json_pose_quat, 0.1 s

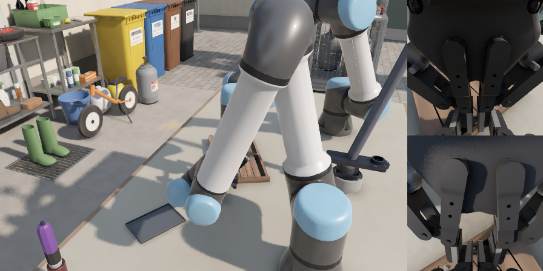R 357 133 812, 0 0 -100, 99 -15 0, 5. L 360 147 808, -18 -92 -34, -98 19 0, 31. Camera 72 1046 1454, 34 -82 -47, -93 -38 -2
{"right": {"position": [0.357, 0.133, 0.812], "rotation": [0.000, -0.757, -0.653, -0.003], "gripper": 0.005}, "left": {"position": [0.360, 0.147, 0.808], "rotation": [0.443, 0.519, -0.632, 0.367], "gripper": 0.031}}

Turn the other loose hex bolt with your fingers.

{"right": {"position": [0.357, 0.130, 0.792], "rotation": [-0.002, -0.749, -0.662, -0.001], "gripper": 0.000}, "left": {"position": [0.361, 0.148, 0.808], "rotation": [0.446, 0.516, -0.635, 0.364], "gripper": 0.000}}
